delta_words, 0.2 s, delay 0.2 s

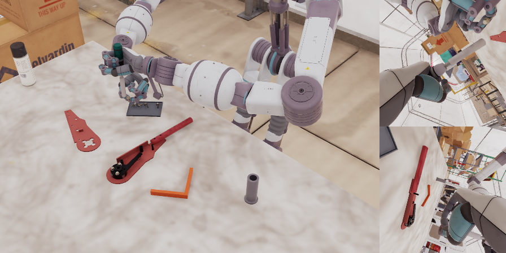R -261 1027 1316, -32 31 -89, 94 -1 -34, 0, tips 24 50 133, 27 68 135, 9 55 79. L -336 822 1254, -97 -5 -26, 25 5 -97, 0, tips 47 -77 128, 30 -52 80, 8 -50 80. Base. Camera 1970, -2 66 75, 100 3 0

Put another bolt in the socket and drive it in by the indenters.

R right 2 up 10 near 11 tipnear 6 cw 3t503517490i504483489m500500500 L right 8 down 11 away 24 ccw 1 tipright 1t499498498i501493494m500500499 B500500500
